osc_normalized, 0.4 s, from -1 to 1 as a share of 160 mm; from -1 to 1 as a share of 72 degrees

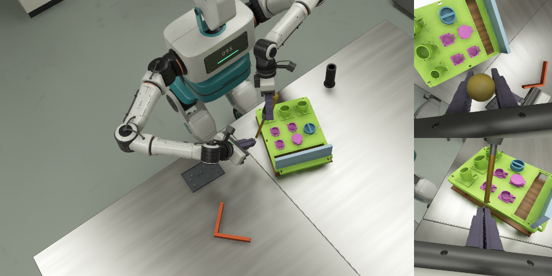R 433 -124 99, -12 73 -68, 99 9 -8, 2. L 440 -35 219, 27 -18 -95, 74 -58 32, 35. Base. Camera 1211 -631 1663, -49 21 -85, 58 80 -14

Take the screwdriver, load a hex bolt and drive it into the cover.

[0.017, 0.030, 0.023, 0.008, -0.024, 0.012, 1.00, 0.000, 0.000, 0.000, 0.000, 0.000, 0.000, 0.63, 0.000, 0.000, 0.000]
